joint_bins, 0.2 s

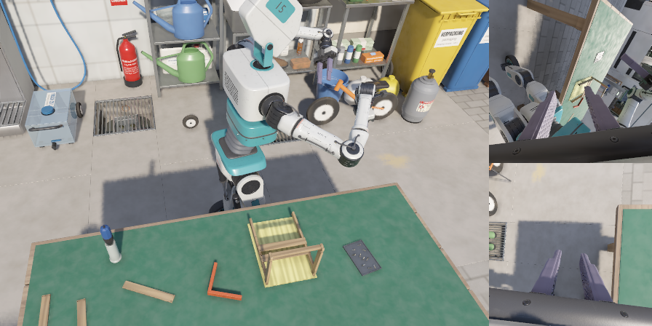R joints 73 55 -57 111 -101 93 65, 503 -231 289, 31 16 -94, -20 -95 -23, 35. L joints 95 35 -106 53 -23 94 24, 513 148 306, -36 -75 -55, 35 -66 67, 52. Torso joints 406. Base. Camera -548 -1286 1395, 28 65 -71, 93 -36 4

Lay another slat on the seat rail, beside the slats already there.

126 137 131 133 130 127 129 69 125 116 130 115 128 134 126 104 128 94 129 109
